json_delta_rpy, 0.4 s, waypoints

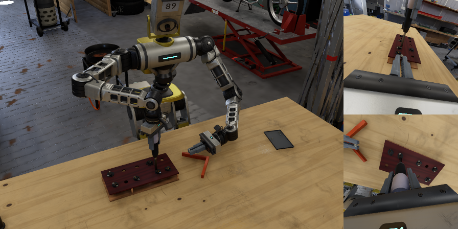R 442 -220 955, -1 1 -100, 54 -84 -1, 34. L 450 -49 863, 0 -98 -19, -100 0 0, 6. Base. Camera 1428 -606 1794, -76 36 -55, 42 91 0

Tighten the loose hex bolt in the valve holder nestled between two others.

{"right": {"position": {"x": 2.6, "y": 2.4, "z": 19.5}, "rotation": {"roll": 0.1, "pitch": -0.2, "yaw": 0.0}, "grip": 0.22}, "left": {"position": {"x": -1.9, "y": 0.0, "z": 3.2}, "rotation": {"roll": 0.0, "pitch": -0.2, "yaw": 0.0}, "grip": 0.02}, "base": {"forward": -0.2, "left": 0.0, "turn_left": 0.0}}
